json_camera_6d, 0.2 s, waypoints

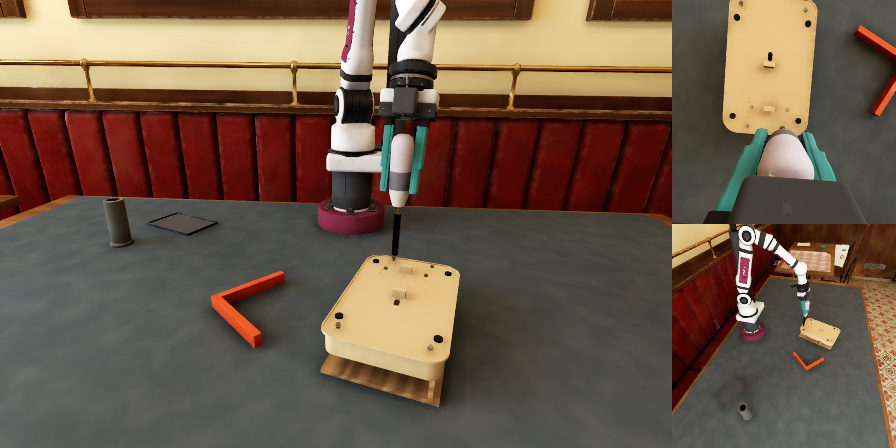R 97 -60 561, -10 99 13, -93 -14 34, 33. Camera 334, 1 -94 -35
{"arm": {"position": [0.097, -0.060, 0.561], "rotation": [-0.352, 0.090, -0.932, -0.931, -0.139, 0.338], "gripper": 0.033}}

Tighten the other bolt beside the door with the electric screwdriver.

{"arm": {"position": [0.096, -0.056, 0.564], "rotation": [-0.351, 0.092, -0.932, -0.931, -0.138, 0.337], "gripper": 0.000}}
